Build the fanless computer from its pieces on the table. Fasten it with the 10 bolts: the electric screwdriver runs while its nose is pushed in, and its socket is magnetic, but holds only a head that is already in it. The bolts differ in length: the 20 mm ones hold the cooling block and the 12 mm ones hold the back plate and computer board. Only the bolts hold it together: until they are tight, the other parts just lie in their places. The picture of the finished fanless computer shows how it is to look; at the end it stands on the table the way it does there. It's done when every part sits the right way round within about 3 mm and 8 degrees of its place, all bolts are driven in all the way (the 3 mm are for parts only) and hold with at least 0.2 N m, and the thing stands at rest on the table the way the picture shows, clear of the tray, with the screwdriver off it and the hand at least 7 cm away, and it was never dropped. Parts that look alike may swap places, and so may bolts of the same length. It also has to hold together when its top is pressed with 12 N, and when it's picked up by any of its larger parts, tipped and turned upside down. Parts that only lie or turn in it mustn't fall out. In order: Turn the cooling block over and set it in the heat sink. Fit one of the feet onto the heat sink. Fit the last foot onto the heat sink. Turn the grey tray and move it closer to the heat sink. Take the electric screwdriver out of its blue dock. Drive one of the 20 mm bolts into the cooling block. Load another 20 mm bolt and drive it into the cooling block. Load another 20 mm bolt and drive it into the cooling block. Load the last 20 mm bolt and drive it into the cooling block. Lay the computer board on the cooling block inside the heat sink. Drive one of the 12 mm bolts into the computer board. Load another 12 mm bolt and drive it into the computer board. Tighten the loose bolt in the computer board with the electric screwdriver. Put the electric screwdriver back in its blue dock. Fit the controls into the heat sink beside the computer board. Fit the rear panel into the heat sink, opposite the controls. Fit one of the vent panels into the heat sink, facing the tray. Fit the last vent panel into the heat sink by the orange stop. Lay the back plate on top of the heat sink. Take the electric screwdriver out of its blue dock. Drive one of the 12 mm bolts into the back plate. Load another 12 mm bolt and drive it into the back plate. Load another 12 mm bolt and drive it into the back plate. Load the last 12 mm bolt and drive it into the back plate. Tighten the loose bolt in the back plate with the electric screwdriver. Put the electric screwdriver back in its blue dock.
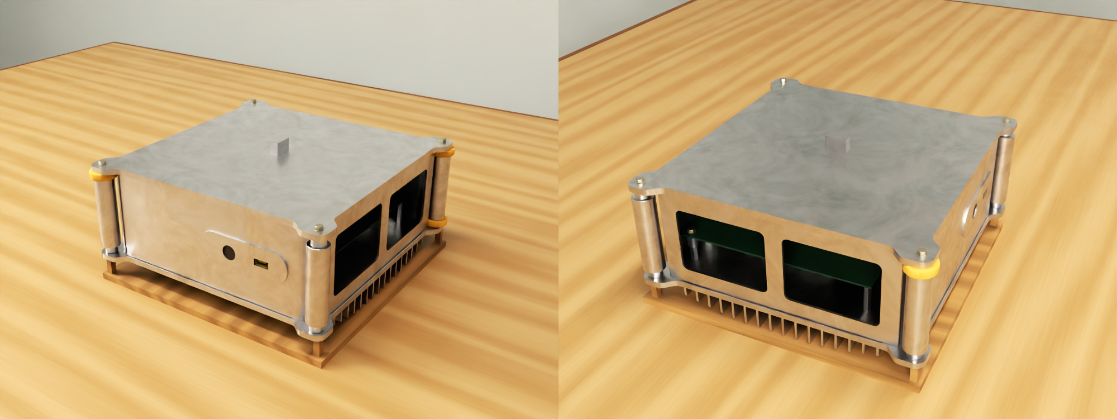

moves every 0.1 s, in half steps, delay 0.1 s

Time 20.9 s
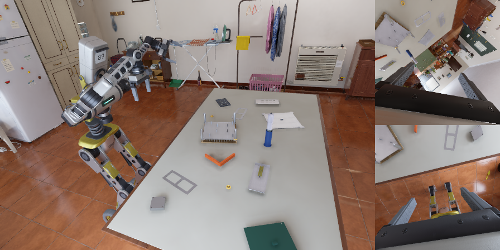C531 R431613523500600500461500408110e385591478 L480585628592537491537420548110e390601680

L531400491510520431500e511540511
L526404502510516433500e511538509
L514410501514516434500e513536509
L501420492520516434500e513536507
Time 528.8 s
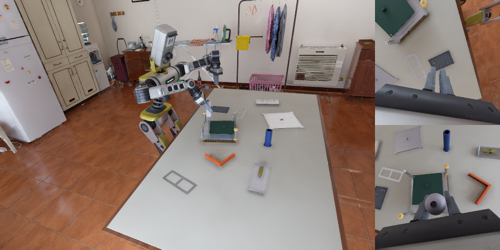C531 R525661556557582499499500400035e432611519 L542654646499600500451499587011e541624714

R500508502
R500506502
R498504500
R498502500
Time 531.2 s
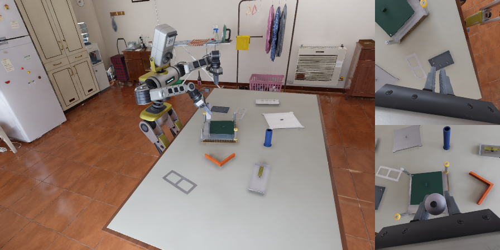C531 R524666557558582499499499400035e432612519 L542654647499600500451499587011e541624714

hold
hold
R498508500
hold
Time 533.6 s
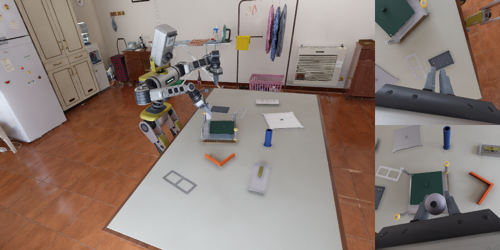C531 R524666557558582499499499400035e432613519 L542654647500600500451499587011e541624714

R498510500
hold
hold
hold
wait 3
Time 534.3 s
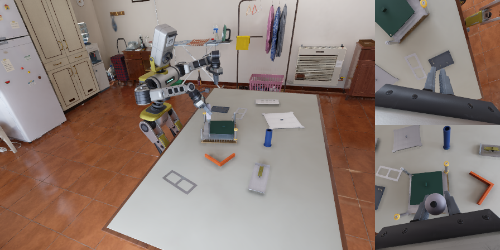C531 R524666557558582499499499400035e432613519 L542654647500600500451499587011e541624714

hold
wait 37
R500500500
R500488500
R500466500
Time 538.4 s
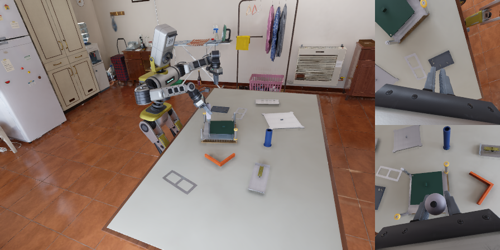C531 R524665557557582499499500400035e432613519 L542654647499600500451499587011e541624714

R498436500
R496420502e491464509
R498422502
R500438502
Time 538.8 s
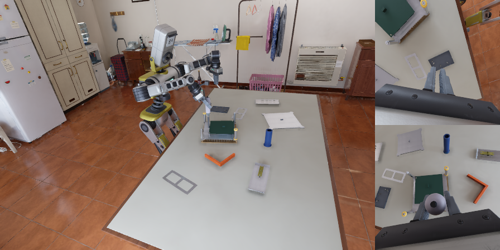C531 R524653557557582499499500400035e431608520 L542654646500600500451499587011e541624714

R500460502
R500478500
hold
hold
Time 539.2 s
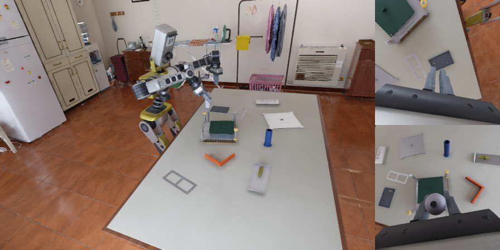C531 R524645557557582499499500400035e430605521 L542654646499600500451499587011e541624714

R500498500
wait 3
B500500502
R502498504500498500500 L501500506500498500500 B500500507
R509498511500496500500 L499500514500496500500 B499500516
R518498520500494500500 L498500522500494500500 B498500526
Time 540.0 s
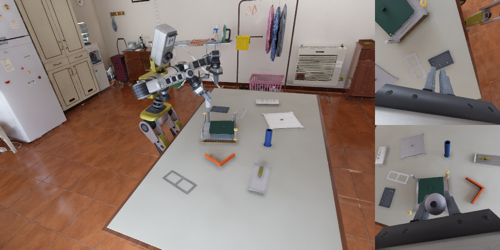C531 R524645557557582500500500400035e432605521 L542654647499600500450499587011e540624715

R523498526500492500500 L497500530500494500500 B498500535
R523500528500492500500 L497500532500492500500 B498500544
R521500528500492500500 L497500530500492500500 B497500551
R517498529500492500500 L495500529500492500500 B496500558
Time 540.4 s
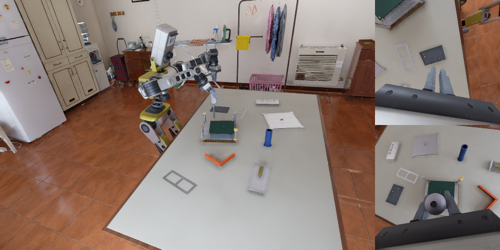C531 R536645573556582509516500401035e448604524 L540654665500600500437499578011e529625731

R513498527500494500500 L492500525500494500500 B496500564
R510498525500494498500e515490515 L492500523500494500500 B496499570
R510498521500494498500 L492500519500494500500 B496499575
R506496520500496500500 L490500517500494500500 B495500578
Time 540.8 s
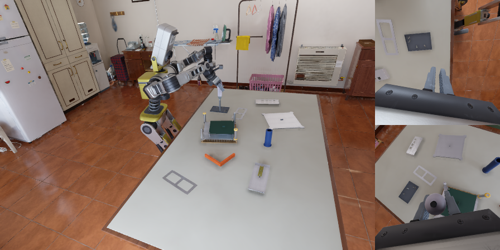C531 R548645601552582522539500408035e473603533 L530654690499600500420499561011e505626752

R504498518500496500500 L491500515 B495500580
R501500514 L495500511500498500500 B495500581
R501498506 L496500504 B496499582
R500498502 B496499581
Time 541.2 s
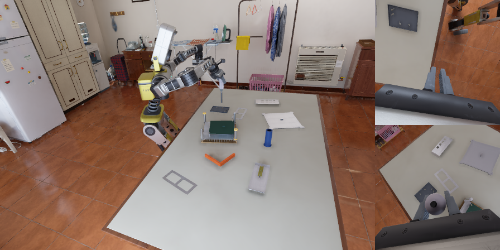C531 R554645634545582535562500422035e498602549 L512654715500600500407500537011e471626768

R498498500 B495500579
R498498496 L502500498 B495500576
R499498492 L504500496 B496500572
R502498484500502500500 L509500491500502502500 B496500567
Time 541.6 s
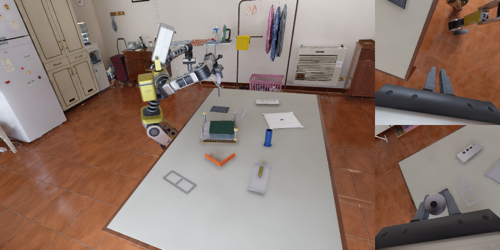C531 R550645664535582545579500439035e517602568 L491654733500600500401500514011e439626774

R504500480500504500500 L515500491500504502500 B496500561
R504498478500506500500 L515500491500506500500 B497500554
R506498475500506500500 L519498488500506500500 B498500546
R510498473500506500500 L523500488500506500500 B498500538
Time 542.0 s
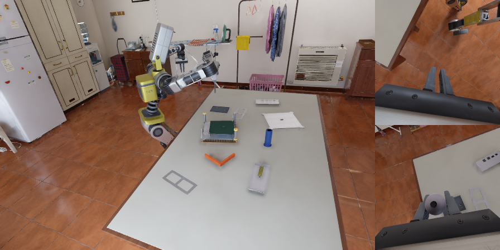C531 R544645682528582550588500452035e527603583 L474654741499600500400499498011e416626774

R511498471500506500500 L525500488500508500500 B498500530
R511498467500508500500 L525500486500508500500 B499500521
R511498467500508500500 L527500485500508500500 B499500512
R513500465500508500500 L529500487500508500500
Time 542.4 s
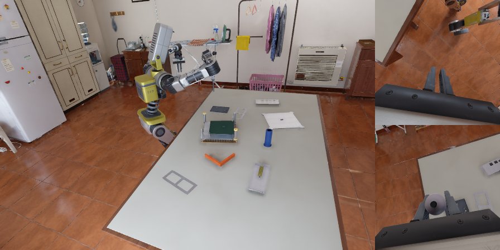C531 R542645687525582551590500456035e531604587 L470654743499600500400499494011e410625772

R511498469500508500500 L525498488502508500500
R506498477500506500500 L519498490
R503498488 L510500495500502498500
hold
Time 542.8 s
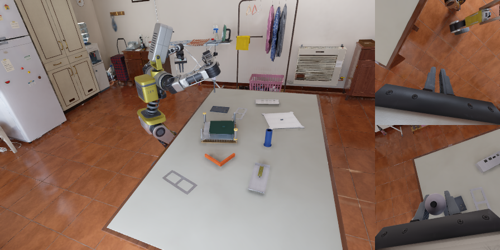C531 R544645681528582550588500452035e531605582 L474654740499600500400499498011e415625771

L500500500
hold
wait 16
R505498489500502500500
R512498473498508502500
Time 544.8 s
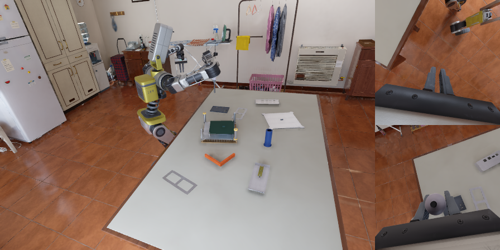C531 R544645681528582550587500452035e531605582 L475654740500600500400500498011e415625771

R521498450496516504500
R531498427497522506500
R540500410495524507500
R541500404495526507500
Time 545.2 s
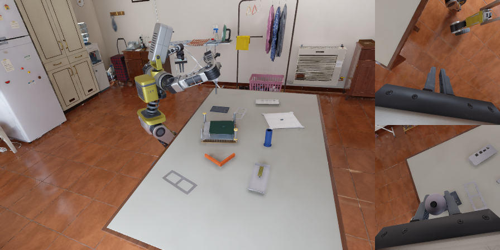C531 R549645671530584545582501443035e529607574 L475654740500600500400500498011e415625771

R543498404495528507500e475516442
R543494404495530507500
R545494403495530507500
R547498403494530505500
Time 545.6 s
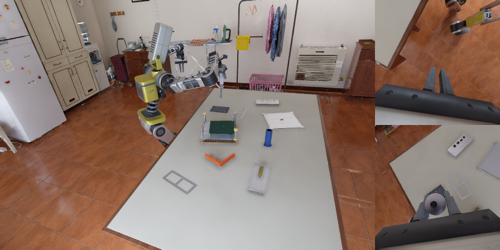C531 R558645650534587535568502427035e524611562 L475654740500600500400500498011e415624771

R547498401496528502500
R543498402496528502500
R543498404496530502500
R543498406496530502500
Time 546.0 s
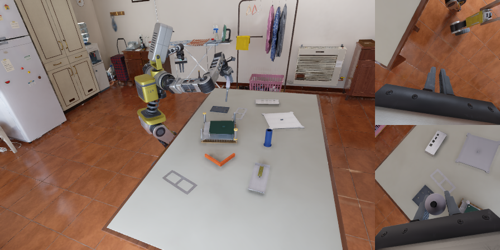C531 R568645629538589525551502414035e518618553 L475654740500600500400500498011e415625771

R543498406496530500500
R545496405496530500500
R545494405498530500500
R543492406498528498500
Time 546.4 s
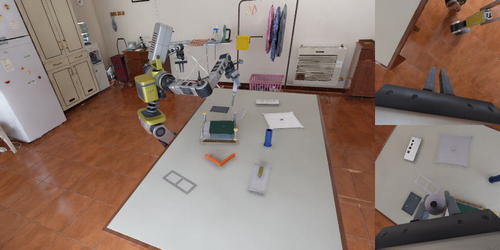C531 R578644608542590514531500405035e514622547 L475654740500600500400500498011e415625771

R541494406496528496500
R541496406496530496500
R542496408498530496500
R541496406500530496500
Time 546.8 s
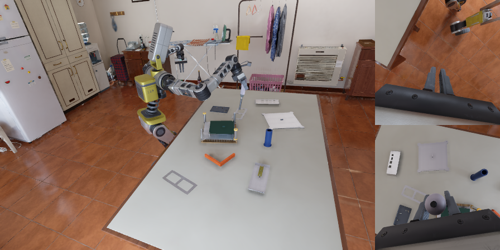C531 R587644588545589502510498400035e512625545 L475654740500600500400500498011e415625771

R543494404498530496500
R543494404497528494500
R545494405497528492500
R545496403497528492500e505486506
